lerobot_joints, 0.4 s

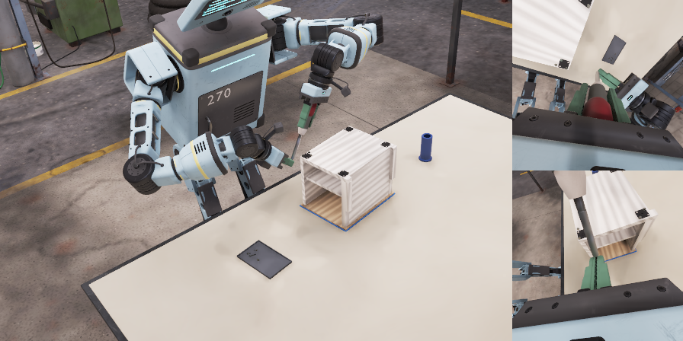R joints 73 37 -60 110 -91 64 -30, 438 -30 242, -1 73 -69, 100 1 0, 2. L joints 114 35 -86 107 -73 70 92, 440 41 351, -1 -47 -89, 35 -83 43, 36. Torso joints 476. Base. Camera 1652 -916 1272, -69 44 -57, 59 80 -10
{"right_j1.pos": 73.1, "right_j2.pos": 37.5, "right_j3.pos": -59.9, "right_j4.pos": 110.4, "right_j5.pos": -90.7, "right_j6.pos": 64.4, "right_j7.pos": -29.7, "right_grip.pos": 1, "left_j1.pos": 114.4, "left_j2.pos": 35.3, "left_j3.pos": -85.6, "left_j4.pos": 107.4, "left_j5.pos": -72.8, "left_j6.pos": 69.8, "left_j7.pos": 91.7, "left_grip.pos": 33, "t1.pos": 476.0, "forward.pos": 0.0, "left.pos": 0.0, "turn_left.pos": 0.0}

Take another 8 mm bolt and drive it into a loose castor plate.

{"right_j1.pos": 73.0, "right_j2.pos": 37.5, "right_j3.pos": -59.9, "right_j4.pos": 110.4, "right_j5.pos": -90.7, "right_j6.pos": 64.3, "right_j7.pos": -29.8, "right_grip.pos": 15, "left_j1.pos": 114.4, "left_j2.pos": 35.4, "left_j3.pos": -85.4, "left_j4.pos": 107.3, "left_j5.pos": -72.6, "left_j6.pos": 69.9, "left_j7.pos": 91.3, "left_grip.pos": 23, "t1.pos": 476.1, "forward.pos": 0.0, "left.pos": 0.2, "turn_left.pos": 0.0}
